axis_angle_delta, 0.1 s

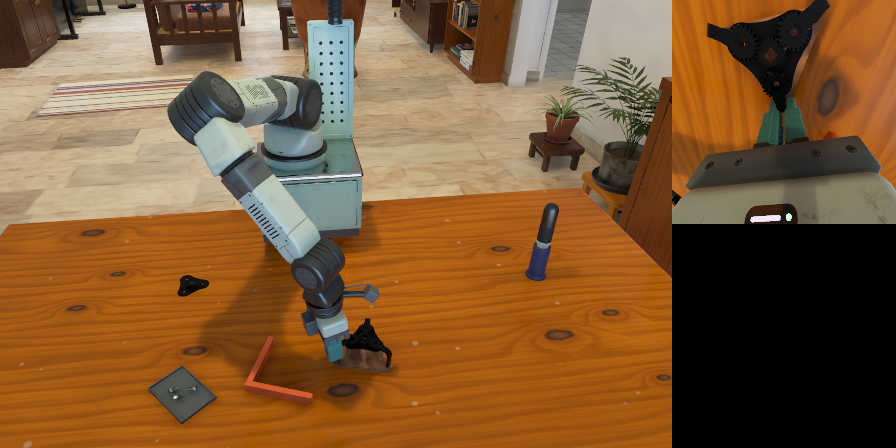R 463 18 38, -4 11 -99, 97 26 -1, 10. Camera 1198 -45 817, -83 8 -55, 10 99 -1

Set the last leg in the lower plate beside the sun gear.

position: 0.0 0.0 -0.1; rotation: -0.76 -0.16 0.63 0.4; gripper: 0.0
